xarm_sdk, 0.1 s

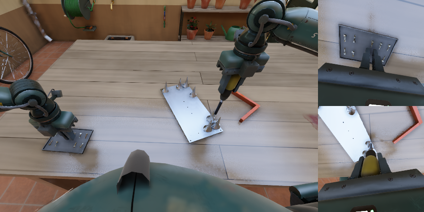R 416 -275 176, 1 0 -100, 0 -100 0, 35. L 396 277 28, 0 0 -100, -21 -98 0, 8. Base. Camera 107 -10 475, 66 -8 -75, -13 -99 0
right.set_servo_cartesian([415.7, -275.1, 176.1, 179.8, -0.7, -0.1])
right.set_gripper_position(268)
left.set_servo_cartesian([395.9, 277.1, 27.6, 179.9, -0.1, -12.1])
left.set_gripper_position(62)
base.move(0.0, 0.0, 0.0)

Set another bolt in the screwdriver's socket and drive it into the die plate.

right.set_servo_cartesian([414.6, -274.6, 174.0, 179.8, -0.7, -0.1])
right.set_gripper_position(6)
left.set_servo_cartesian([395.8, 277.2, 27.6, 179.9, 0.0, -12.1])
left.set_gripper_position(70)
base.move(0.0, -0.1, 0.0)
